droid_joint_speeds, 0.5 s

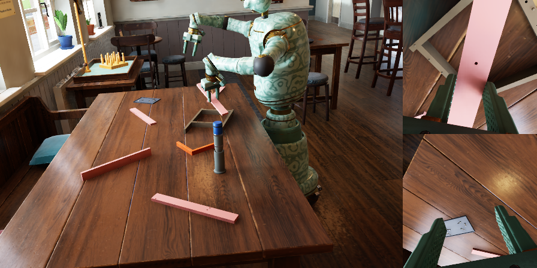R joints 113 64 -88 111 123 -104 27, 518 -305 264, 27 7 -96, -77 61 -17, 62. L joints 83 68 -79 120 120 -90 5, 424 252 123, -2 -30 -95, 94 32 -12, 34. Torso joints 257. Base. Camera 568 2025 683, -4 -92 -39, -100 7 -6

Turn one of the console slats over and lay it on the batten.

[0.07, -0.02, -0.04, -0.07, 0.14, -0.19, 0.09, 0.44, -0.10, 0.11, 0.00, -0.03, -0.25, -0.30, -0.98, 0.78, 0.000, 0.000, 0.000, 0.000]
